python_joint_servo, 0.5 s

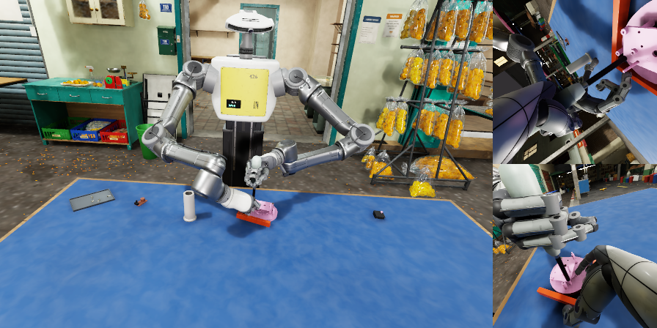R joints 51 23 -51 79 100 -78 -7, 533 36 52, -70 9 -71, 26 96 -14, 43, tips 12 11 131, 16 92 132, 7 47 80, -11 43 71. L joints 35 53 -74 119 -44 -32 9, 577 67 168, 99 -9 -14, 11 99 10, 0, tips 19 -51 133, 17 -65 134, 7 -41 79, -10 -35 72. Torso joints 713. Base. Camera 1391 39 628, -90 -1 -43, -3 100 5
right.servo_j([0.896, 0.398, -0.883, 1.373, 1.747, -1.355, -0.117])
right.gripper.move(0.043)
right.move_thumb(0.012, 0.011, 0.131)
right.move_index(0.016, 0.092, 0.132)
right.move_middle(0.007, 0.047, 0.080)
right.move_ring(-0.011, 0.043, 0.071)
left.servo_j([0.619, 0.924, -1.285, 2.083, -0.764, -0.552, 0.149])
left.gripper.move(0.000)
left.move_thumb(0.019, -0.051, 0.133)
left.move_index(0.017, -0.065, 0.134)
left.move_middle(0.007, -0.041, 0.079)
left.move_ring(-0.010, -0.035, 0.072)
torso.move(0.713)
base.move(0.000, 0.000, 0.000)

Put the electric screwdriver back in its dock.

right.servo_j([0.895, 0.399, -0.883, 1.378, 1.747, -1.354, -0.115])
left.servo_j([0.608, 0.899, -1.295, 2.109, -0.767, -0.667, 0.107])
left.move_thumb(0.019, -0.054, 0.132)
left.move_index(0.017, -0.063, 0.133)
left.move_middle(0.007, -0.043, 0.074)
left.move_ring(-0.010, -0.041, 0.066)
